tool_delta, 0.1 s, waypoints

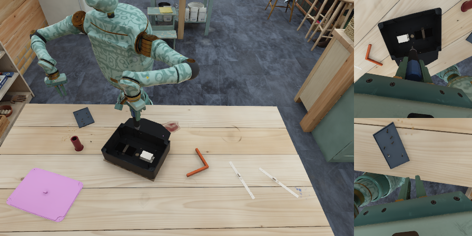R -663 954 990, 12 98 -14, -93 6 -36, 14. L -160 774 671, -1 100 0, -68 -1 74, 27. Base. Camera 1083, 3 76 65, 100 -4 0

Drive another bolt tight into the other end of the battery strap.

R527469521502505486496 L484493492500500501473 B500500500
